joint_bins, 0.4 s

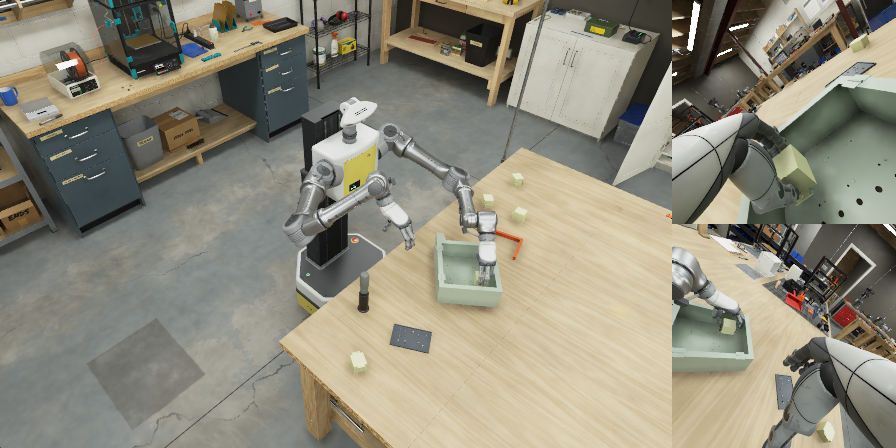R joints 74 74 -31 105 -102 98 -137, 576 -278 309, 0 0 -100, 100 0 0, 104, tips 9 -10 133, 25 112 135, 7 113 135, -11 113 131. L joints 72 24 -53 69 65 -48 0, 836 -40 84, 21 -16 -96, -59 77 -26, 43, tips 14 -21 134, 26 -80 135, 7 -80 135, -11 -47 60. Torso joints 553. Base. Camera 1325 -1341 1554, -52 51 -68, 71 71 -1

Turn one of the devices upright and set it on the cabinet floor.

128 128 128 128 128 128 128 255 128 128 128 128 128 128 128 128 128 128 128 128 123 122 126 119 126 136 123 70 128 128 129 128 128 128 128 128 128 128 128 128 128 128 128 128
